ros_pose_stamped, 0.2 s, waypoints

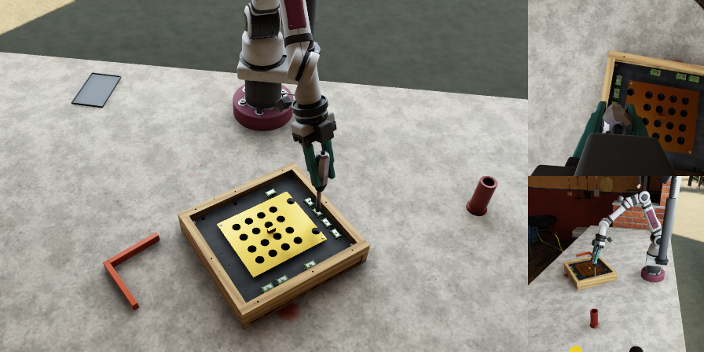R 391 184 172, 23 25 -94, 70 -71 -2, 29. Camera 1135 169 966, -67 -10 -73, -15 99 0
pose: {position: {x: 0.3907, y: 0.1837, z: 0.1724}, orientation: {x: -0.913, y: -0.370, z: -0.157, w: 0.073}}
gripper: {position: 0.0292}

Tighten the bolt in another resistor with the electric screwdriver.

pose: {position: {x: 0.3907, y: 0.1839, z: 0.1696}, orientation: {x: -0.912, y: -0.371, z: -0.157, w: 0.074}}
gripper: {position: 0.0000}
